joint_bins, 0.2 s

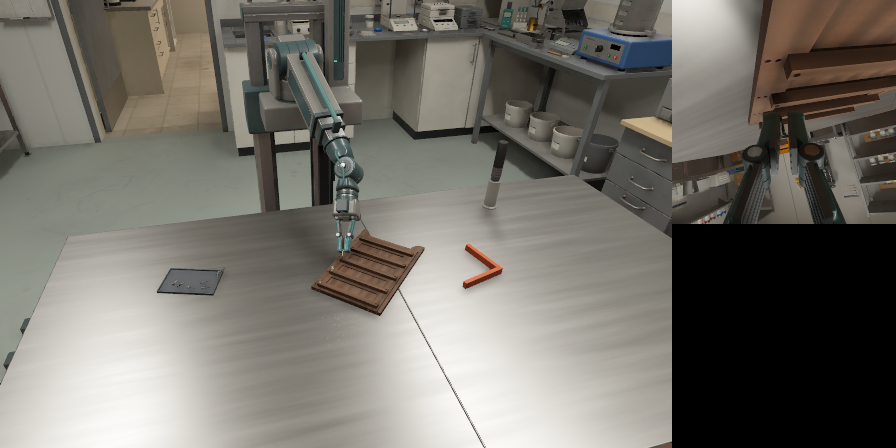R joints -10 64 22 22 -52 -28 -98, 658 19 48, 72 -25 -65, 47 86 19, 6. Torso joints 689. Base. Camera 1616 -243 773, -81 20 -55, 24 97 0

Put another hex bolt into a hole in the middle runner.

128 127 128 128 126 129 130 15 128 128 128 128
